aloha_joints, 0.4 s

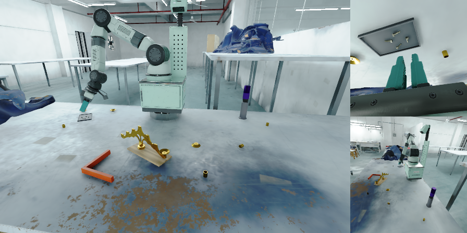R joints 95 55 24 127 16 -31 -37, 148 -480 69, 22 -48 -85, 91 42 0, 15. Camera 1032 231 401, -92 -14 -36, -15 99 0
[1.659, 0.952, 0.413, 2.213, 0.288, -0.541, -0.651, 0.16]

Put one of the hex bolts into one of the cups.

[1.722, 1.066, 0.461, 2.256, 0.168, -0.776, -0.619, 0.16]
